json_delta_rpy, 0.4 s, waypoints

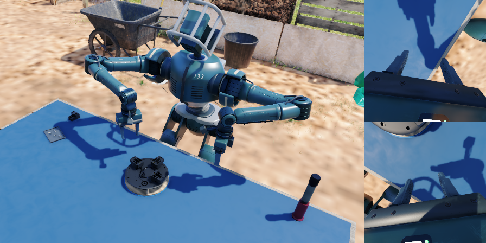R 386 -144 121, -1 0 -100, 81 -58 -1, 59. L 331 287 153, 0 -1 -100, -98 -17 0, 74. Base. Camera 1257 552 980, -74 -36 -57, -48 87 7

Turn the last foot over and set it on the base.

{"right": {"position": {"x": -26.2, "y": -158.4, "z": -13.7}, "rotation": {"roll": -0.1, "pitch": -0.4, "yaw": -21.4}}, "left": {"position": {"x": -0.1, "y": 0.0, "z": -0.3}, "rotation": {"roll": 0.1, "pitch": 0.0, "yaw": 0.0}}, "base": {"forward": -0.1, "left": -0.2, "turn_left": 0.0}}
